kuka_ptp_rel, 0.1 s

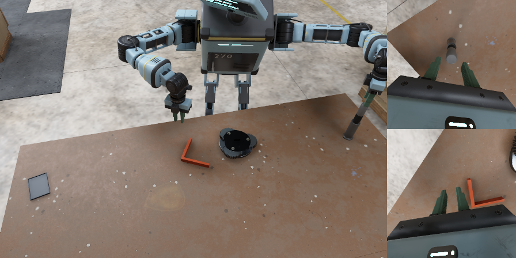R joints 131 51 -103 107 -85 84 73, 504 -258 114, 0 0 -100, 31 95 0, 23. L joints 152 75 -107 84 -84 103 -104, 478 553 235, 1 0 -100, 93 -38 1, 50. Torso joints 348. Base. Camera 1470 -141 1078, -68 -4 -73, -4 100 -1

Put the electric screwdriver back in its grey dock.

L: PTP_REL {A1 0.12, A2 -0.03, A3 0.17, A4 -0.15, A5 -0.02, A6 0.29, A7 -0.10}
